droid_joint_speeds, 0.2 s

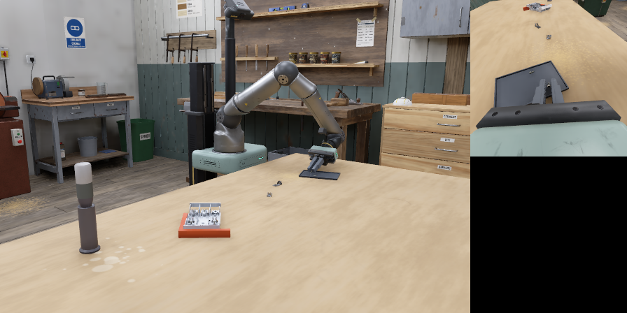R joints 10 53 37 108 -77 96 -16, 497 -38 17, -3 -88 -47, -100 4 0, 10. Torso joints 401. Base. Camera 1247 -1518 430, -60 77 -22, 79 61 0

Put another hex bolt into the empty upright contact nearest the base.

[-0.02, 0.00, -0.02, 0.02, -0.03, 0.01, 0.01, 0.93, 0.000, 0.000, 0.000, 0.00]
